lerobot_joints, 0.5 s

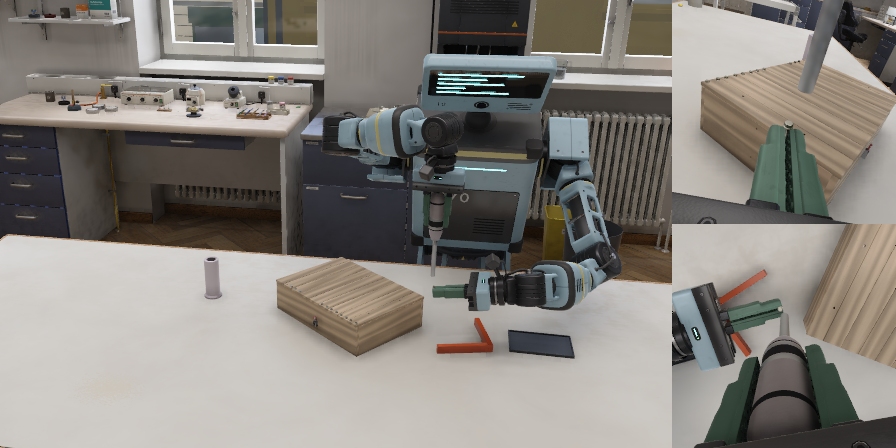R joints 141 20 -89 78 -74 101 65, 551 -88 1071, 2 0 -100, -9 -100 0, 32. L joints 79 15 -50 76 -64 56 -71, 556 -73 895, -8 -98 -16, -100 8 0, 2. Torso joints 364. Base. Camera 2054 -69 1643, -92 -15 -37, -17 99 1
{"right_j1.pos": 140.7, "right_j2.pos": 19.5, "right_j3.pos": -89.1, "right_j4.pos": 78.4, "right_j5.pos": -73.7, "right_j6.pos": 100.8, "right_j7.pos": 65.4, "right_grip.pos": 29, "left_j1.pos": 79.0, "left_j2.pos": 15.3, "left_j3.pos": -50.4, "left_j4.pos": 75.7, "left_j5.pos": -64.0, "left_j6.pos": 56.3, "left_j7.pos": -71.1, "left_grip.pos": 2, "t1.pos": 364.4, "forward.pos": 0.0, "left.pos": 0.0, "turn_left.pos": 0.0}

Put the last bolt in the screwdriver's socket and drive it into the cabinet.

{"right_j1.pos": 140.4, "right_j2.pos": 18.8, "right_j3.pos": -89.1, "right_j4.pos": 78.0, "right_j5.pos": -74.0, "right_j6.pos": 100.3, "right_j7.pos": 65.7, "right_grip.pos": 0, "left_j1.pos": 79.0, "left_j2.pos": 15.3, "left_j3.pos": -50.4, "left_j4.pos": 75.7, "left_j5.pos": -64.1, "left_j6.pos": 56.3, "left_j7.pos": -71.0, "left_grip.pos": 0, "t1.pos": 364.4, "forward.pos": 0.0, "left.pos": 0.0, "turn_left.pos": 0.0}
